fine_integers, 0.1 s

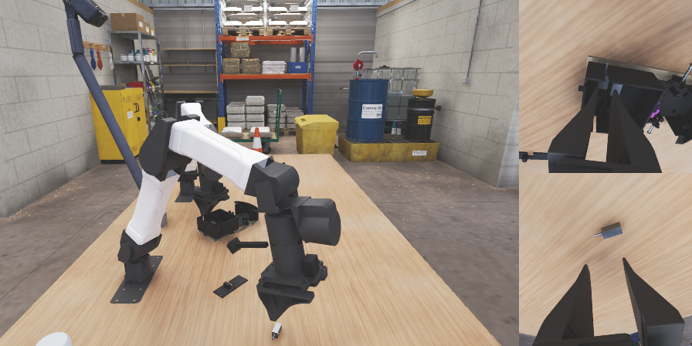R 402 -507 73, 18 -10 -98, 50 86 1, 40. L 193 -53 71, 6 1 -100, 69 72 5, 17. Camera 368 -1014 498, 0 96 -30, 100 -1 -1
40183,-50684,7306,7706,28420,-706,3984,19323,-5334,7074,11537,28617,505,1714

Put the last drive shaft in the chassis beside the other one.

40184,-50707,7306,7691,28423,-701,3982,19275,-5312,7153,11548,28631,529,1714
